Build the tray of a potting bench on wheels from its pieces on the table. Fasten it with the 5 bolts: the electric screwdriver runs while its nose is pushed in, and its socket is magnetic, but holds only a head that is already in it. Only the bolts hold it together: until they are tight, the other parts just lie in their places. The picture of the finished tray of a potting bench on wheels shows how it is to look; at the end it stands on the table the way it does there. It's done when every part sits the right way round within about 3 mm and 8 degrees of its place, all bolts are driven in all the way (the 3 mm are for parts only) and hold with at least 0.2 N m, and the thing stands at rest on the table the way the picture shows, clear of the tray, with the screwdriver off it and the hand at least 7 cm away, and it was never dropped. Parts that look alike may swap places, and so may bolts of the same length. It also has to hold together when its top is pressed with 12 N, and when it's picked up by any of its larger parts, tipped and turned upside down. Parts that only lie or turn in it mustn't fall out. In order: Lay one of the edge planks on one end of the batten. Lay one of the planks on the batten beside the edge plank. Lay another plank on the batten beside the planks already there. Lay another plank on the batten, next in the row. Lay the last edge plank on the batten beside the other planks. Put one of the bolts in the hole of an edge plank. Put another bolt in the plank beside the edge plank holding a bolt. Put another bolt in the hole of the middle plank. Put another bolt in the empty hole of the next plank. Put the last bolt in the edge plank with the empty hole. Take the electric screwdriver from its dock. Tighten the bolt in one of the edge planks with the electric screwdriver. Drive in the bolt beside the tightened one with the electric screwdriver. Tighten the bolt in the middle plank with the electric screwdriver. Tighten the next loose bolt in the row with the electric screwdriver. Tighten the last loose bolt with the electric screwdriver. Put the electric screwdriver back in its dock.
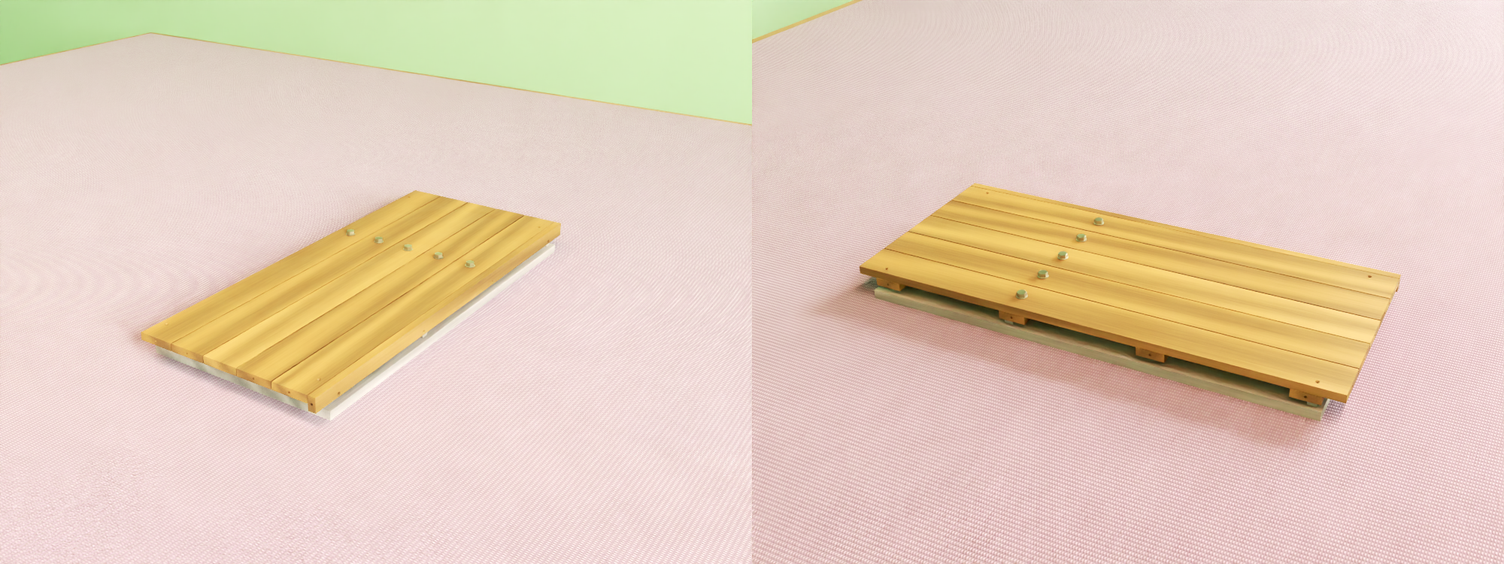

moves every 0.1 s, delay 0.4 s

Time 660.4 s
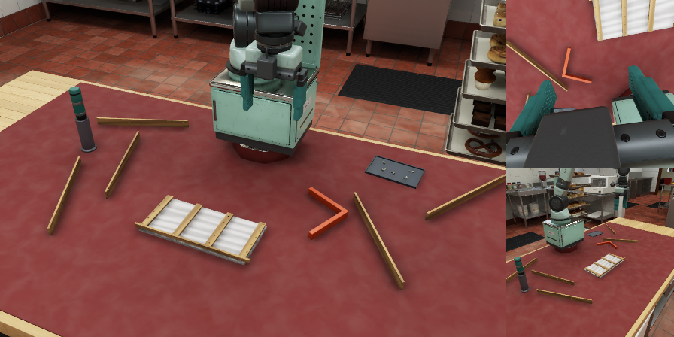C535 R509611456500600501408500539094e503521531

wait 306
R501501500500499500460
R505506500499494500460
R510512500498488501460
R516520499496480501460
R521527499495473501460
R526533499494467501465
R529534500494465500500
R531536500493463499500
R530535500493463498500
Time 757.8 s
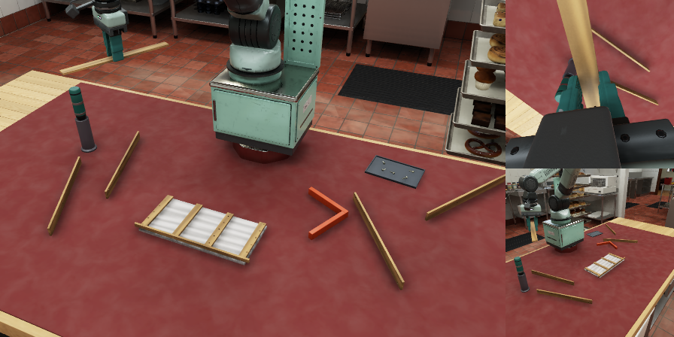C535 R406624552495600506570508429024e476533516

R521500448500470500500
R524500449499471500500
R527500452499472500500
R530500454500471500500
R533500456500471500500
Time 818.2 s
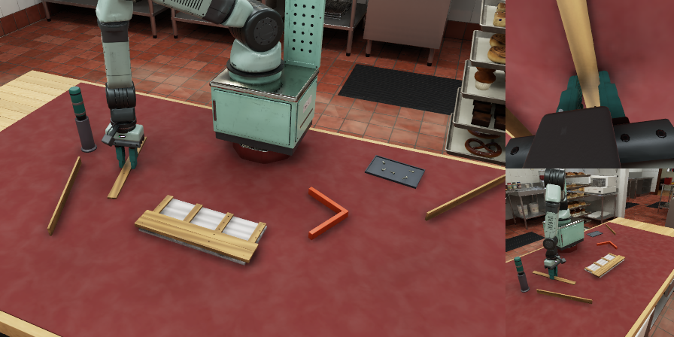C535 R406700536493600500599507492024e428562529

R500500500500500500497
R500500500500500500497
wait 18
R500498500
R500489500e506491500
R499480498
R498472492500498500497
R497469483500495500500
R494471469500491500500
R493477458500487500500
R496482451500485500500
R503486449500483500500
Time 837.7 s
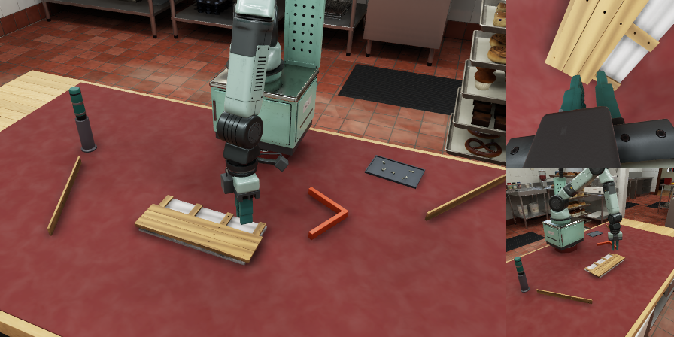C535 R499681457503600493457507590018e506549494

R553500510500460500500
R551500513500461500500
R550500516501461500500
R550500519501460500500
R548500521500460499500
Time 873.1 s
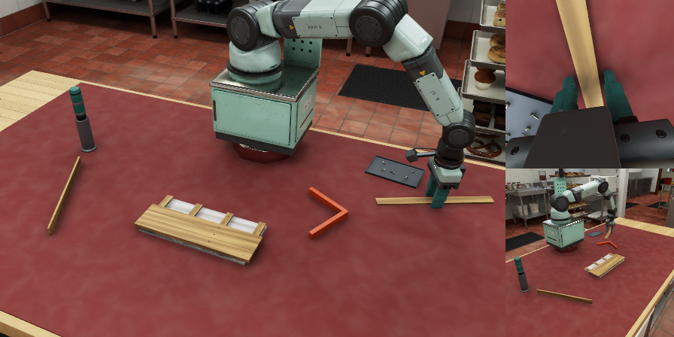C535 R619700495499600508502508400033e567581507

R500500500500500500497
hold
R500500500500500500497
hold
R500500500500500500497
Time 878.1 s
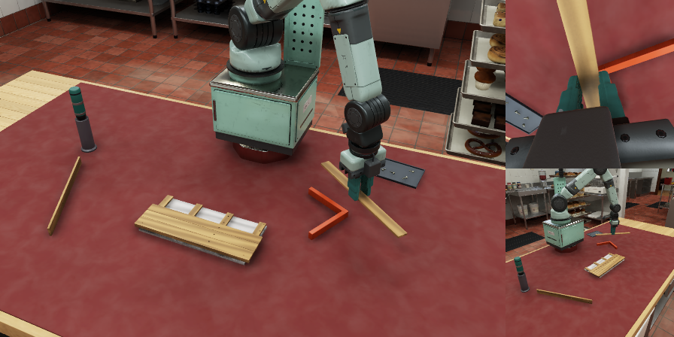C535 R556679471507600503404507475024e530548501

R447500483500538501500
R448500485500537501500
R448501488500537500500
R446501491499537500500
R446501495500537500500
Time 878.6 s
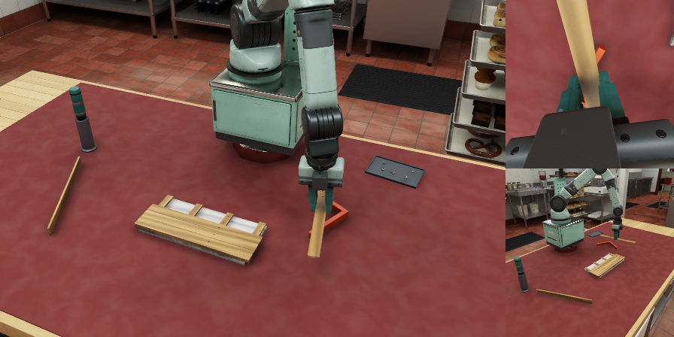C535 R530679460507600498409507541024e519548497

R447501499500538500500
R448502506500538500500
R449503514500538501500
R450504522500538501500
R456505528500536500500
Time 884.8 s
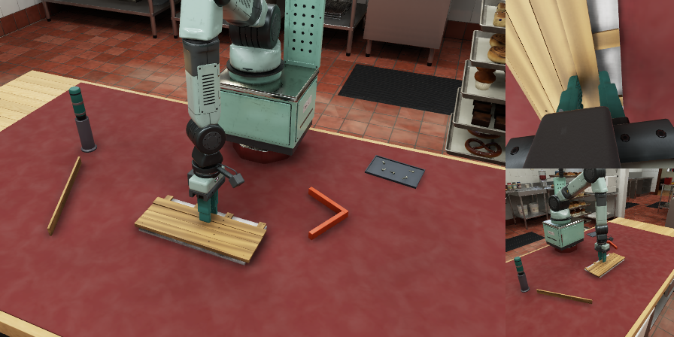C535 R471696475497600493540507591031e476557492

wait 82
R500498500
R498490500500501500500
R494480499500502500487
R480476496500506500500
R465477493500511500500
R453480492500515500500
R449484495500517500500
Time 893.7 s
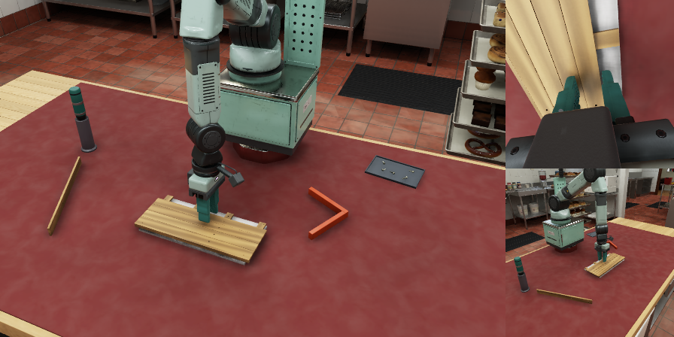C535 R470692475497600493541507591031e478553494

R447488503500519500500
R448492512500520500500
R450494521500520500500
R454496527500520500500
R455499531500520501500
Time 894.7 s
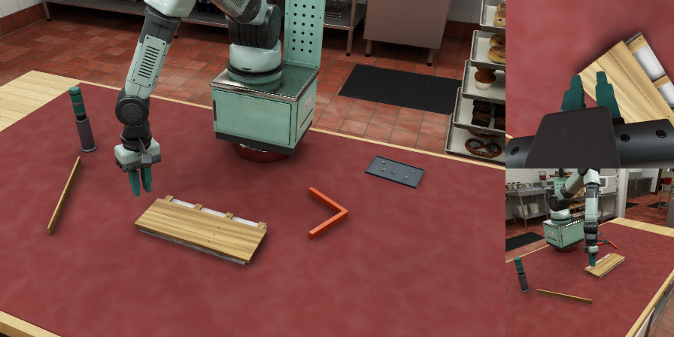C535 R423681486494600497587507550018e466552500

R447501513500514500500
R448502510500512501500
R448504508500511501500
R450506507500510500500
R460512506500508500500
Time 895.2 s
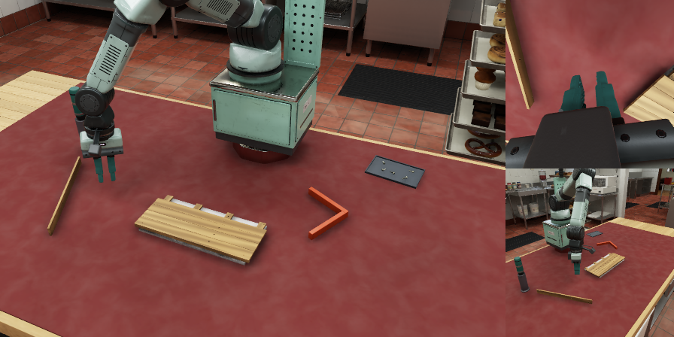C535 R399681496494600499597507525018e453560502

R470518505500506501500
R483520502500504501500
R492517500
R498510500
R500504500499500500500
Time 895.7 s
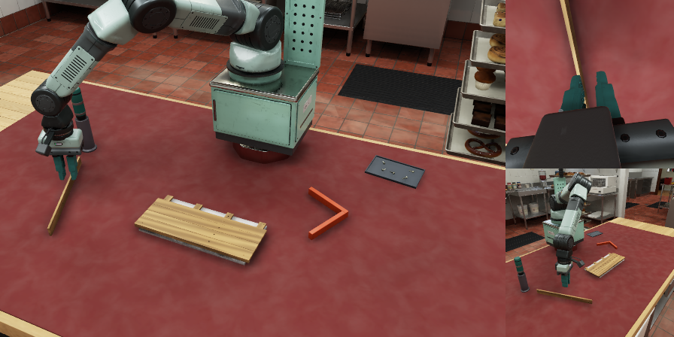C535 R375685500493600500599507508018e441576503

hold
R500500500
hold
hold
hold
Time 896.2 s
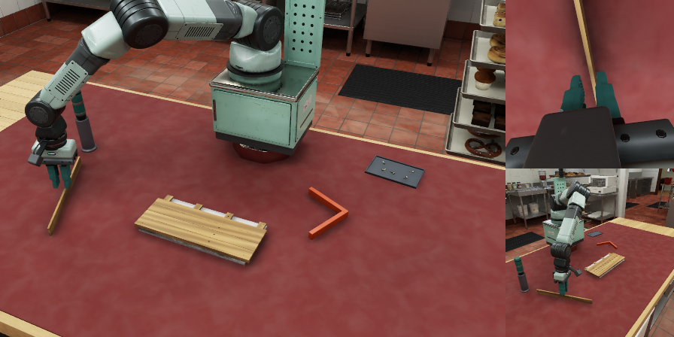C535 R372691500493600500600507505018e438580504

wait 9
R501502500
R501504500
R501505500
R500506500
R500506501
R500506501
R499506500
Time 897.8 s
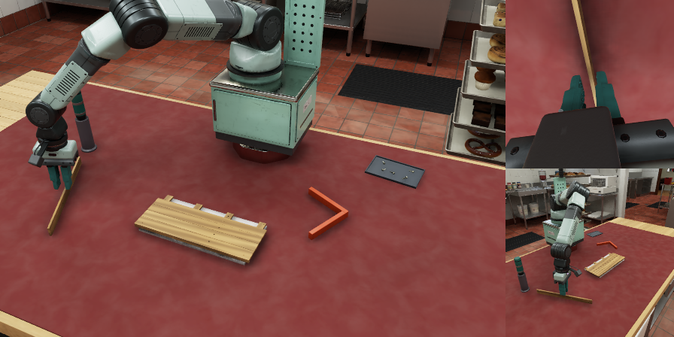C535 R372692500493600500600507505018e438580503

R499506500
R497505500
R496504500
R496503500
R496502500
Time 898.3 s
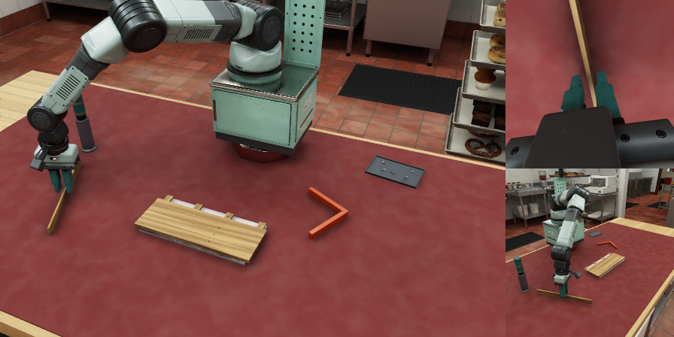C535 R372695501493600500600507505018e437583504

R495502499
R495503499500500500505
R497504500
R499505500500500500510
R500505500
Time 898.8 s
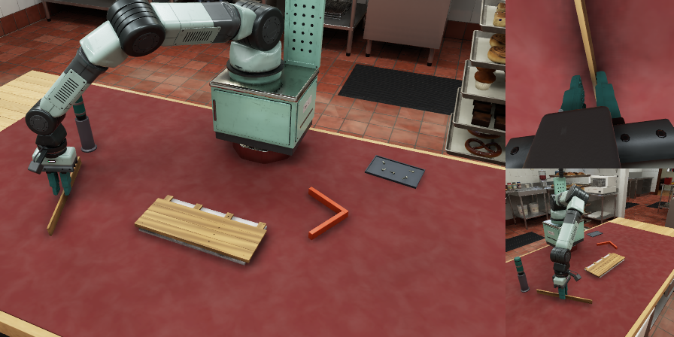C535 R370697500493600500600507505018e436585504

R501504500500500500506
R500503500
R500503500
R499503500
R499503500
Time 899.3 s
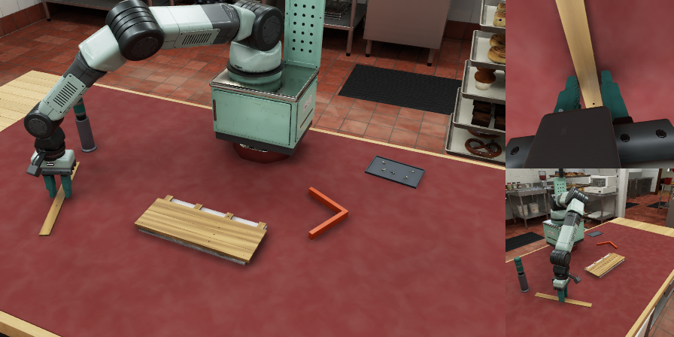C535 R369699500493600500600507505035e435587504

R500504500
R500504500
R500500500
hold
hold
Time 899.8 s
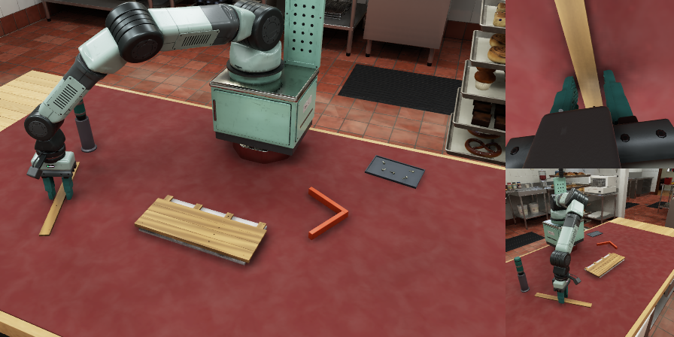C535 R369700500493600500600507505035e434589504

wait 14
R500500500500500500497
hold
R500500500500500500497
R500500500500500500497
R500500500500500500497
R500500500500500500497
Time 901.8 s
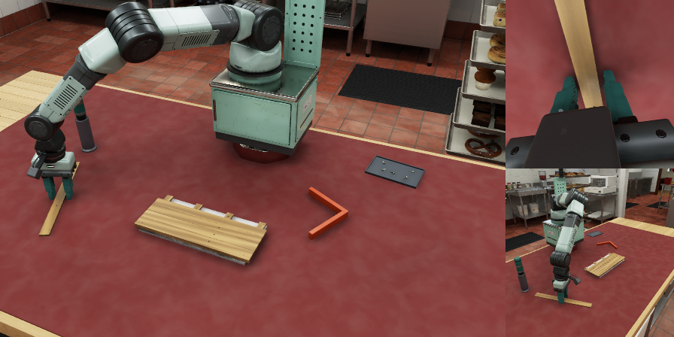C535 R369700500493600500600507505032e434588504

R500500500500500500497
R500500500500500500497
R500500500500500500497
hold
R500500500500500500497
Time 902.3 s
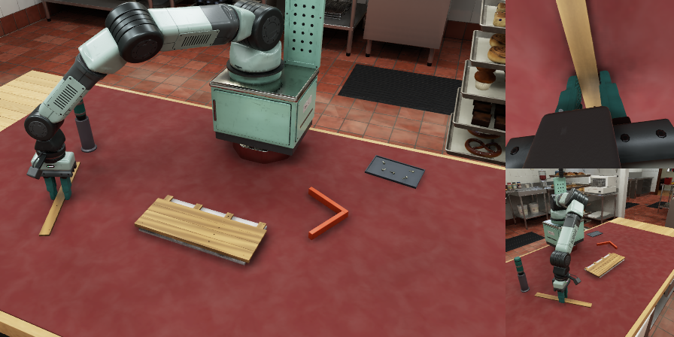C535 R369700500493600500600507505025e434588504

R500500500500500500497
R500500500500500500497
R500500500500500500497
hold
R500500500500500500497
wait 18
R500498500
R500489499
R502479499500499500500
R507471498500498500500
R516469497500495500500
R529470493500491500500
R541475491500488500500
R549480490501485500500
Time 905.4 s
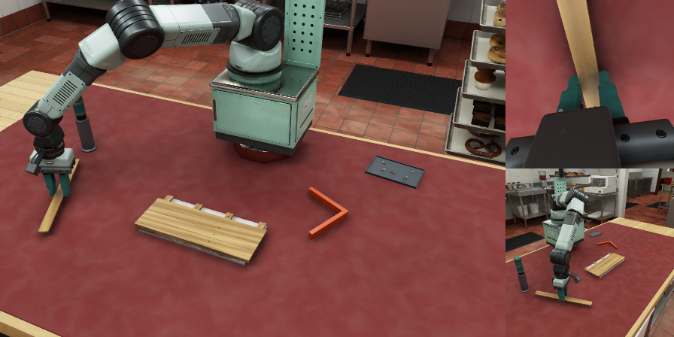C535 R370693500493600500600507507024e437582504

R552485491501484500500
R553491491500484499500
R553495491500484499500
R553498490500484500500
R555499488500484500500
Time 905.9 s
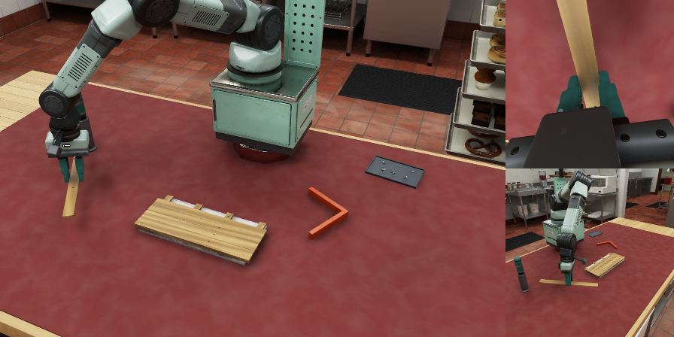C535 R388681496493600499596508526024e450562503

R554500487501484499500
R552500485501484499500
R554500483500483499500
R553499482500483500500
R552500483500483500500
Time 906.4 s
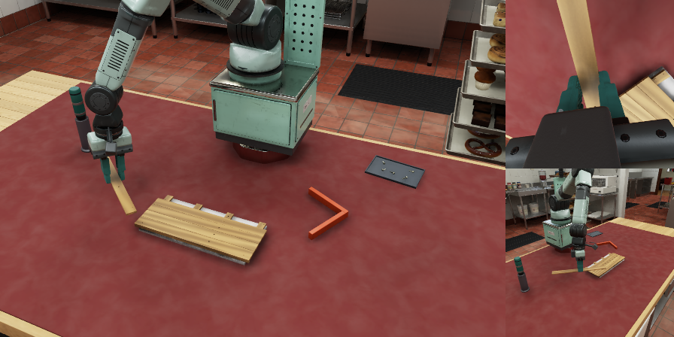C535 R418679491494600496584507554024e462550504

R553502484500483499500
R554503488500484499500
R553505492500485500500
R552508496500486500500
R546513500500487500500
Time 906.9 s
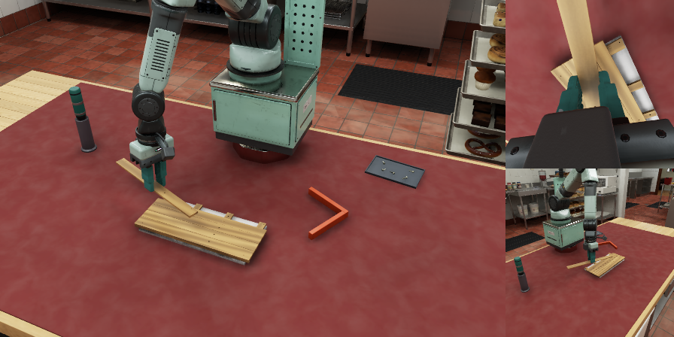C535 R443679483495600495565507575024e474545502

R537520502500490499500
R525524503500494499500
R513523502
R505517500500499500500
R501509500
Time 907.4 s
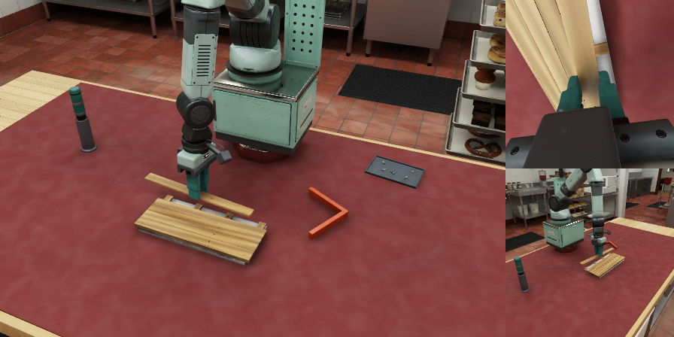C535 R470685480497600494543507590024e480547499

hold
hold
hold
hold
hold
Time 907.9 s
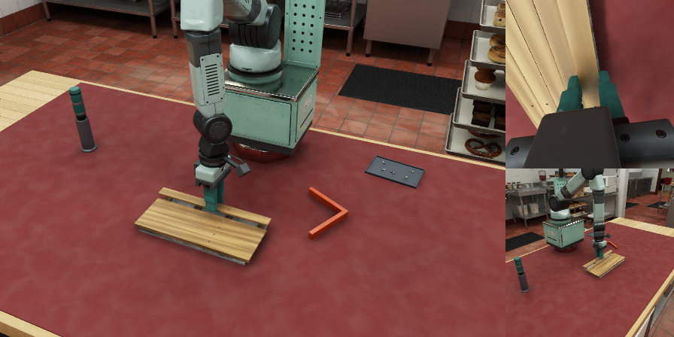C535 R474693481497600494540506591024e475553495

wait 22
R499502500
R499504499499499501500
R500505499
R500505500
R500504500
R500503500
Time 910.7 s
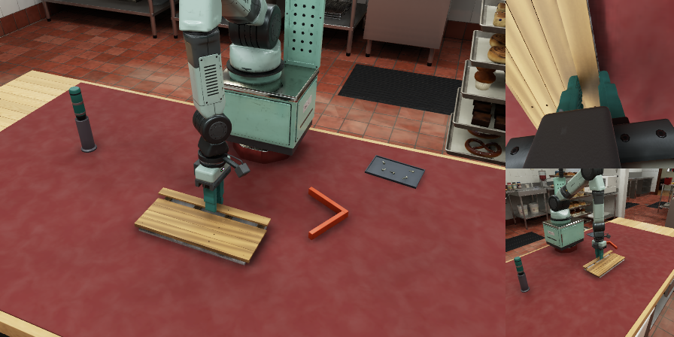C535 R474694481497600493540507591024e474554495

R500502500
R500502500
hold
R499501499
hold
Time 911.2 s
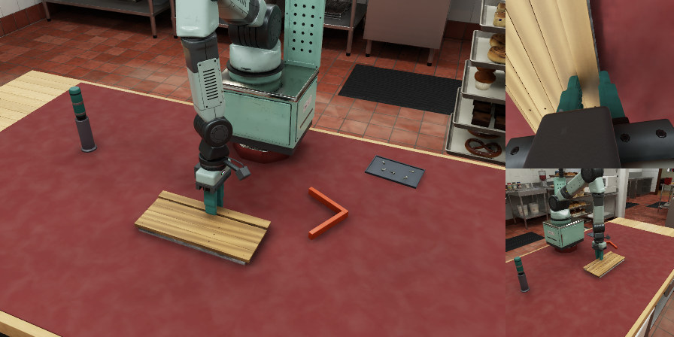C535 R474695481496600493540508592024e472556494

hold
R500500499
hold
hold
hold
hold
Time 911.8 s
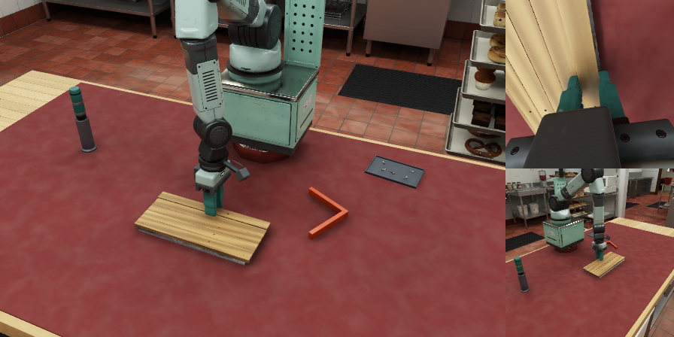C535 R474696480496600493540508591024e472556494

hold
R500500500500500500507
hold
hold
hold
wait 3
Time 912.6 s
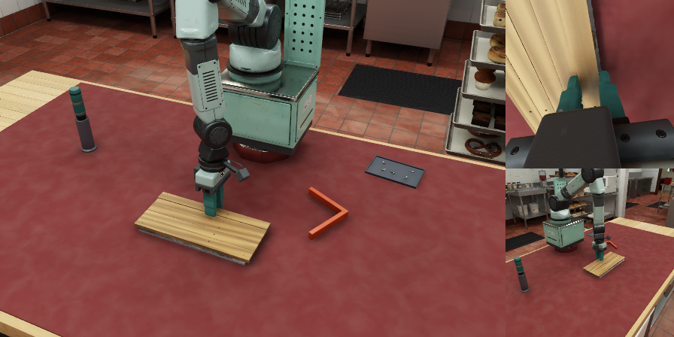C535 R474696480496600493540508591031e472556494

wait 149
R501497500
R502488499500498500500
R507478497500495499540
R519472491500487499540
R531472486501479499540
R541475482501473498540
R547478482501469498540
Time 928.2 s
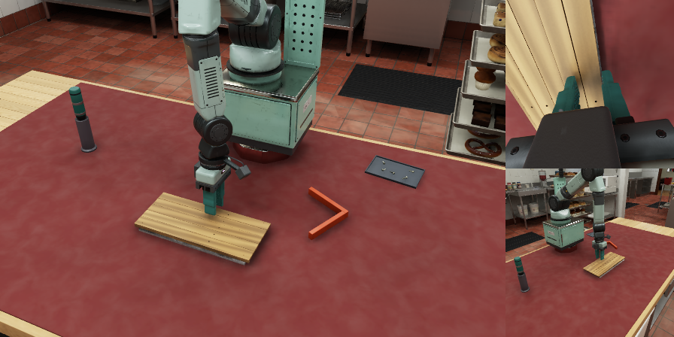C535 R476690479498600493535507593031e476552496

R552481487501465498528
R555485494501464498500
R557489499501464497500
R556494504502465498500
R557497508502464498500
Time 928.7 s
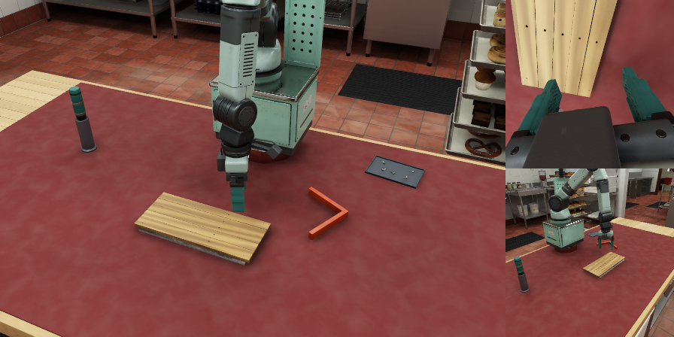C535 R496679472503600495489506599093e501542500

R556499512502464498500
R554499516503464498500
R553499520503464499500
R550499523502465500500
R549499527502465500500
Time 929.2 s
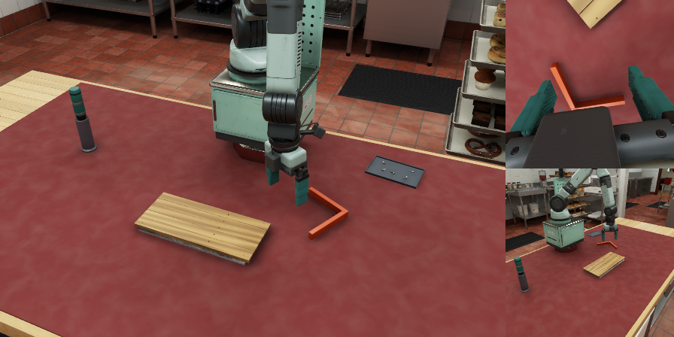C535 R525675475508600502432505573094e516541503

R549499530503464500500
R547498532503464500500
R545497534503464500500
R543496536502464501500
R541496537502465501500
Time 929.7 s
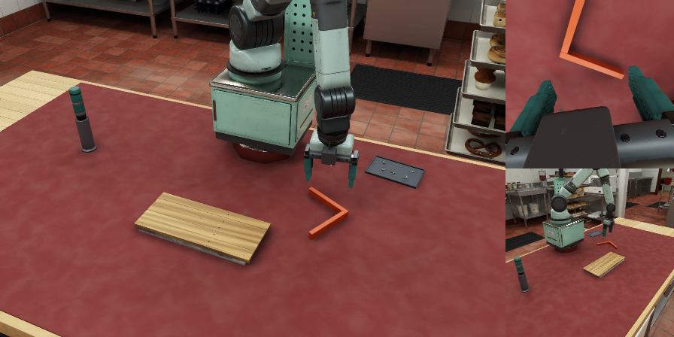C535 R553675489504599512401502511094e532541509

R541496536502467501500
R541496537502467502500
R540496537502467502500
R539496537501468502500
R537495534501470502500
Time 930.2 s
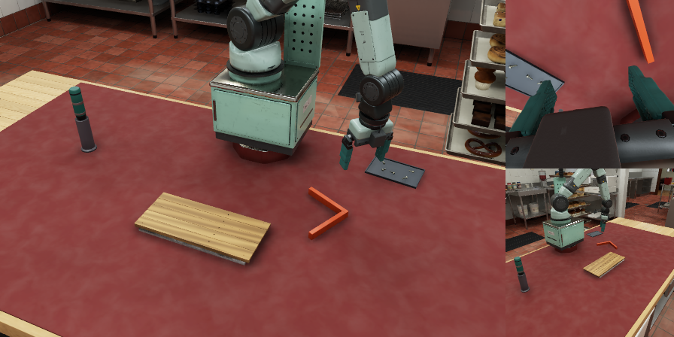C535 R575673507493599515413502450094e546542519

R532495530501474502500
R527496525501478501500
R522497520500483501500
R515498513500489501500
R508499507500494500500
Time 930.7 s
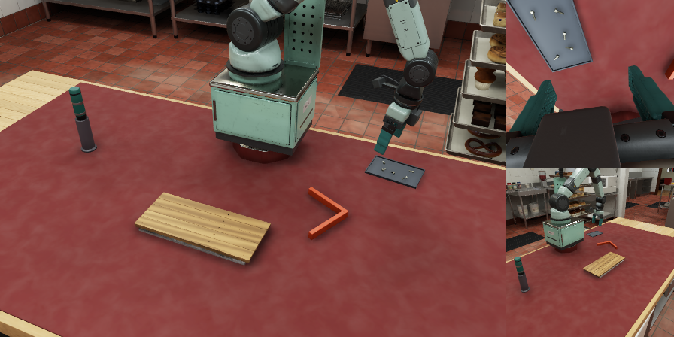C535 R592670523483598511447500415094e559545530

hold
hold
hold
hold
hold
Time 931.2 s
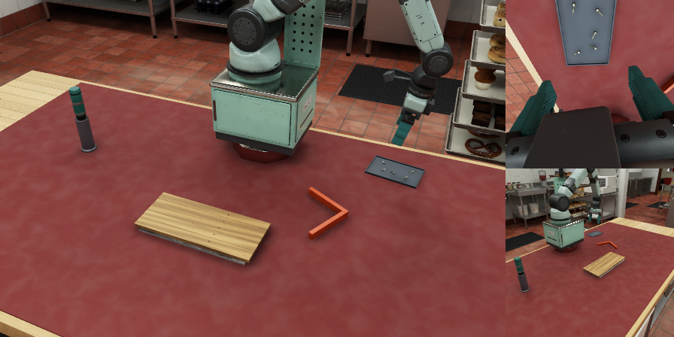C535 R599670529480598508464500407094e563547533

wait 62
R500500500500500500460
R500503499501503503460
R499507498504507509460
R498512497507512515460
R498515496511518520460
R498518496514521523470
R498519496517522523500
R499519496519522521500
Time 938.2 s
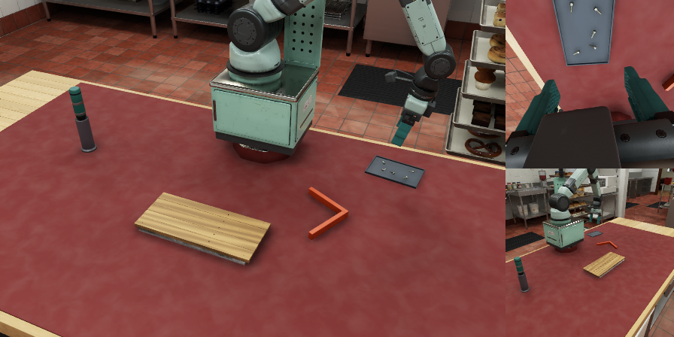C535 R599671529473596512458500409069e566552530

R501519497520521519500
R501522498517517515500
R501526499511511509500
R501525500505506504500
R500520501
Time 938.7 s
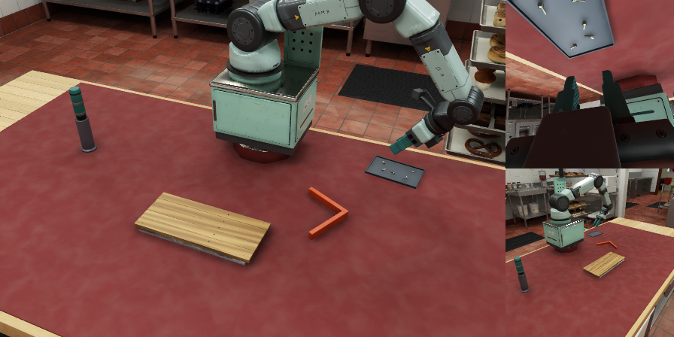C535 R598680527452571551428500431032e573583515

R500513500
R500505499500500500500
hold
R500500500
hold
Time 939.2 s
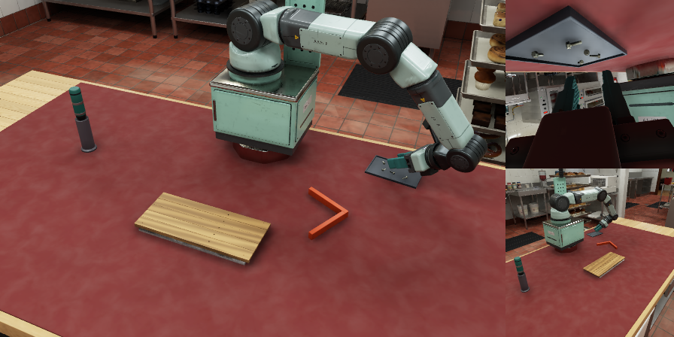C535 R598692526452557567418500442032e574601511

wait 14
R500500500500500500482
R499502500
R499504500500501500500
R499505500
R499506500
R500506500
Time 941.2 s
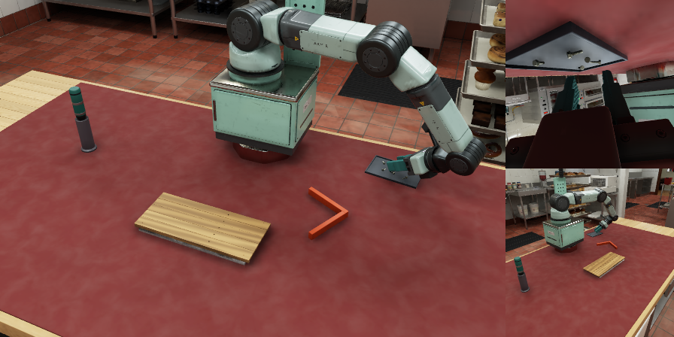C535 R598693526452557567418500442021e574601511

R500506500
R500504500
R500504500
R500503500
R500502500
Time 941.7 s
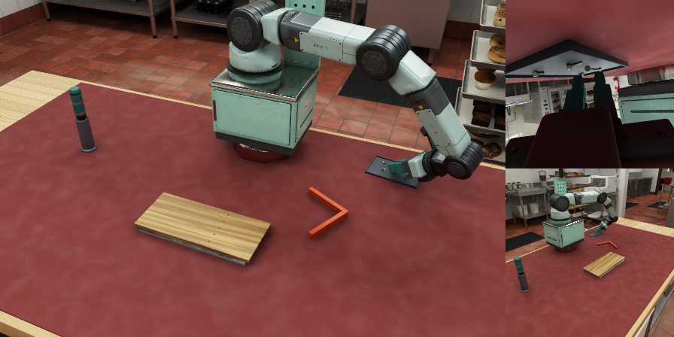C535 R598695526453557567418500443014e574604511

R500502500
hold
R500501500
R500501500
R500502500
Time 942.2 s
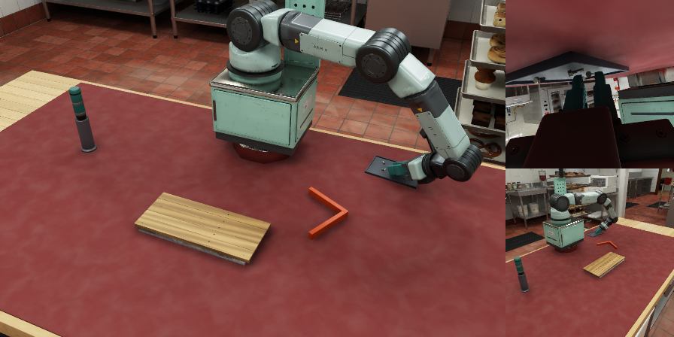C535 R598697526453557567418500443014e574605511

R500500500
hold
hold
hold
hold
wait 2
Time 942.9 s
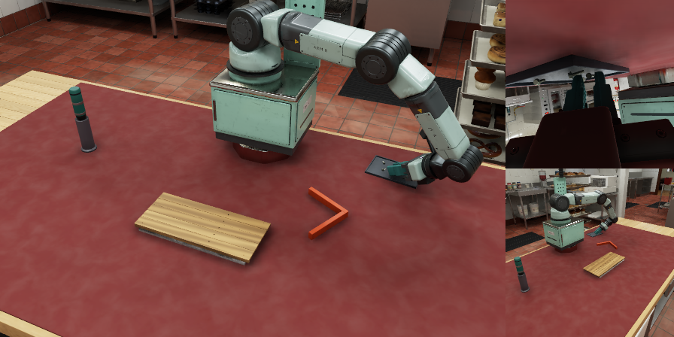C535 R598697526453557567418500443014e574605511

hold
R500500500500500500486
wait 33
R500499500
R499491499
R497480497499500499500
R490473489497498498500
R481471479494496496500
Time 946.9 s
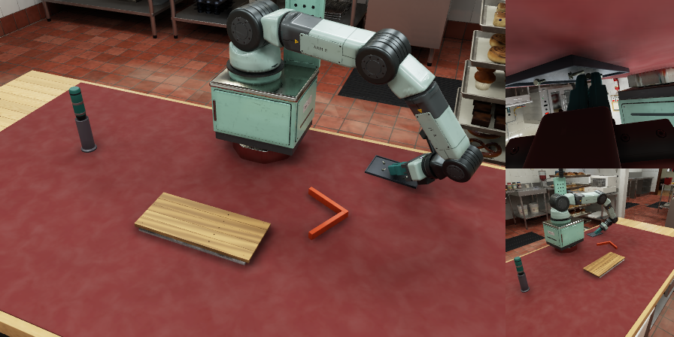C535 R598697526453557567418500443006e574605511

R472475469492495494500
R467479464491495493500
R464485462491494493500
R461489460490494492500
R459493461490494492500
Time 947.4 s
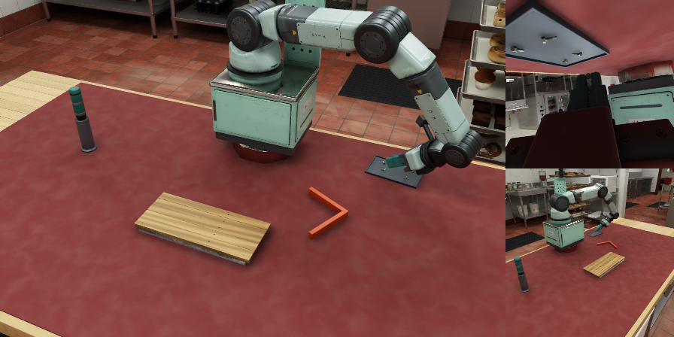C535 R589684516454566559421500439006e569587508

R458495461490494492500
R459498463491494492500
R459499463492495492500
R458500465492495492500
R457500466492495492500
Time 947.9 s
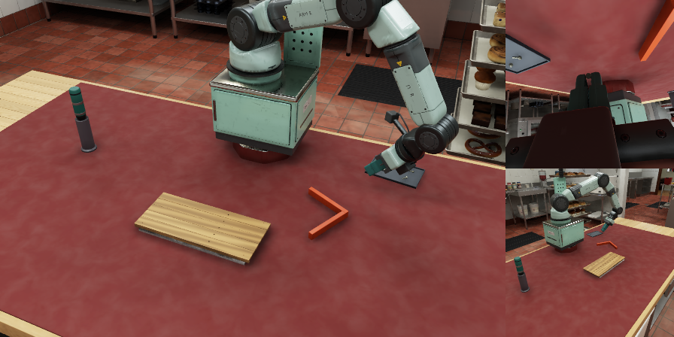C535 R571680498459580544427500432006e556568503

R456501468492494492500
R454501470492494491500
R452501473492494491500
R450500476492495491500
R451500480492495491500
